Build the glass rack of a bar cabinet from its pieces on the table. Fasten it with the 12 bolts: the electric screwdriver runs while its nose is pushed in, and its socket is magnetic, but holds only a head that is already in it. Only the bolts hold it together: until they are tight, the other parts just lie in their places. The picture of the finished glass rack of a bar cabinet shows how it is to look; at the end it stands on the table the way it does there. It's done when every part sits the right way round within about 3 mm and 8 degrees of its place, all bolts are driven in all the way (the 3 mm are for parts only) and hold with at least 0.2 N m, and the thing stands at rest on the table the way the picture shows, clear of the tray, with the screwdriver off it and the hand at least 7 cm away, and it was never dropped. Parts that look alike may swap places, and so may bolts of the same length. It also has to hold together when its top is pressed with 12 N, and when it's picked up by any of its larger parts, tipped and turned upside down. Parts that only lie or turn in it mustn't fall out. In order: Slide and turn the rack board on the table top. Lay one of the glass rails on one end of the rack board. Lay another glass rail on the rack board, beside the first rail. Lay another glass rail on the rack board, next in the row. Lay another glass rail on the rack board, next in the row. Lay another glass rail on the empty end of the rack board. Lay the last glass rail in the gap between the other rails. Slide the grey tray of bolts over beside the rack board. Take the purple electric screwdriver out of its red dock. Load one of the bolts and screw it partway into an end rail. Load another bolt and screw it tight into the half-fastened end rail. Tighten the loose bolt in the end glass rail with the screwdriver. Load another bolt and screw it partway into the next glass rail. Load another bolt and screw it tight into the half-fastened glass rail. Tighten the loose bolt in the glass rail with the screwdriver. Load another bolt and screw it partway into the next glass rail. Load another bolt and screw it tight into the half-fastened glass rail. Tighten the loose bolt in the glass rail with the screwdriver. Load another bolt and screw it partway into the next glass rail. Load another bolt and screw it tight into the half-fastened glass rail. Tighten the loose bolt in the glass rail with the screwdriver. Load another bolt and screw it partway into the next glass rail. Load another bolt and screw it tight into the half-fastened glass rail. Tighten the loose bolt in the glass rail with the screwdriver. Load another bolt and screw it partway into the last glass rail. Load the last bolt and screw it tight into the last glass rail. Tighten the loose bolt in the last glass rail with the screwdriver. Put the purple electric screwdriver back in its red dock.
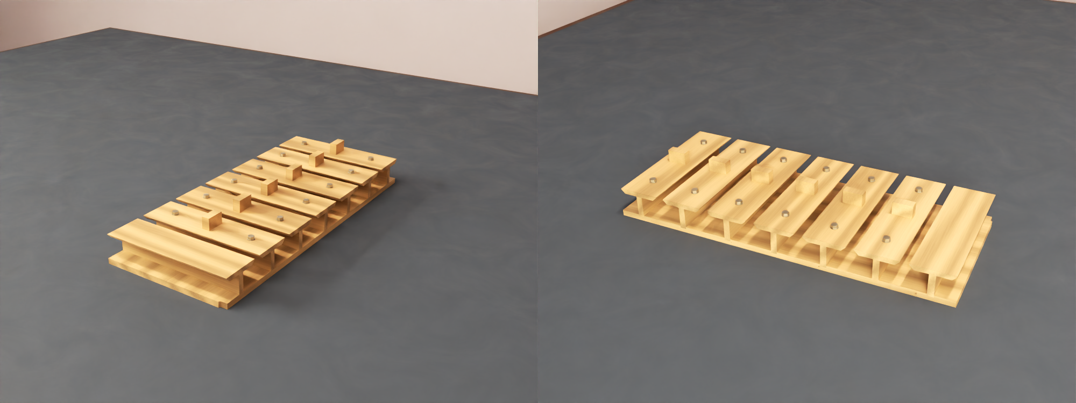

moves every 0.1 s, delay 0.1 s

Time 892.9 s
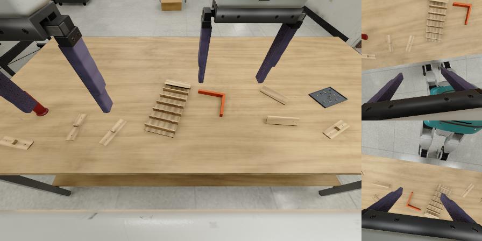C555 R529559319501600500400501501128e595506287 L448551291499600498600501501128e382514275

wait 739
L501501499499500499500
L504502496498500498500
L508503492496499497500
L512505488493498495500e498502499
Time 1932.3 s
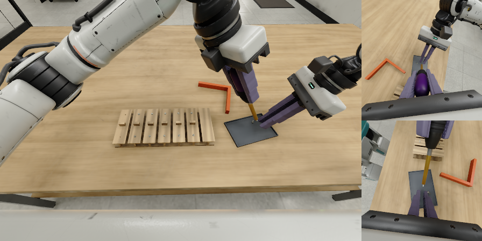C555 R563599312460592499501502600011e630548250 L539565313552585500545473415031e438545302

R475483500500500501500 L456488495503506507500
R464485501500500502500 L450492494504508509500
R456491501500500502500 L448495493504509510500
R451497501500500502500 L448496494504509511500
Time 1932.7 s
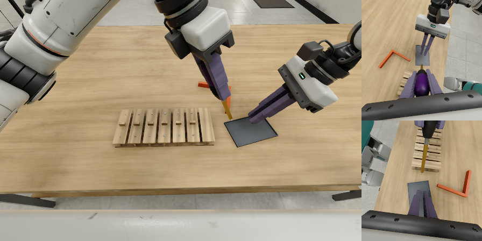C555 R548592312458591499500502600011e625551261 L516561311541591500537483409031e425540301

R449499501500500503500 L448496493504509511500
R449499502500500503500 L448496493503509511500
R449500502500500503500 L447497493502509511500
R450500501500500503500 L447497493502510511500
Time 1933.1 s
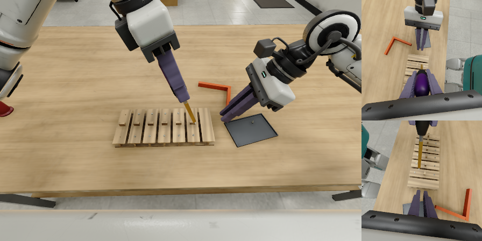C555 R526592313455589498500502600011e614556274 L494559308526596501527493404031e413537299

R450499501501500503500 L447497493502510511500
R449499501501500503500 L447497494502510511500
R449499501500500503500 L447498494502510511500
R449499501500500503500 L448499493501510511500
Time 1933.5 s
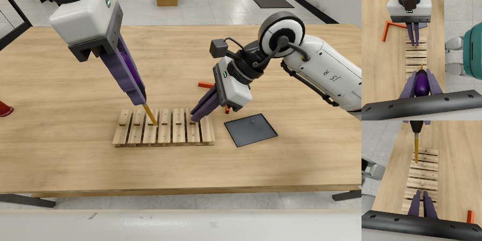C555 R506591314452588498500502600011e603558283 L474558305513599501514499401031e405535295

R449500501501500504500 L453502493500509510500
R450499502 L460504495500507508500
R450499502500500503500 L473509497500505505500
R450499501500501503500 L486514498500503503500
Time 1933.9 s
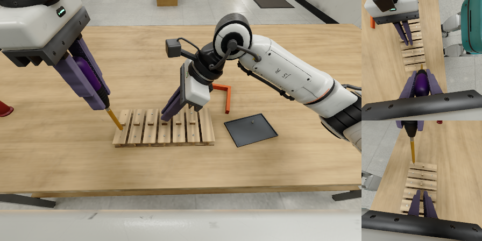C555 R484591314449586498500502600011e587560292 L455560303500600502502502400031e390528286

R454501501501501503500 L495514499
R459501502501500503500 L499509500
R472504501 L500504500
R484507500
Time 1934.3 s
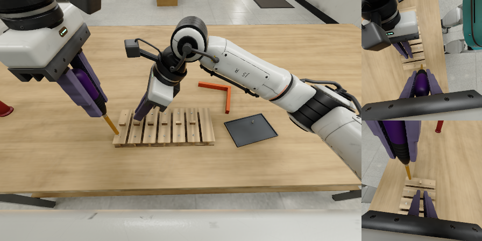C555 R464592315446584498500502600011e568560297 L452565303498600502500502400031e387531284

R494509500
R499510501
R500508500500500501500
R500505500
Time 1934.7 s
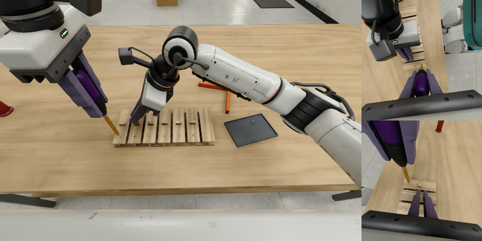C555 R462596315445584498500502600011e567561297 L452565303498600502500502400031e387531284

hold
R501502500
hold
hold
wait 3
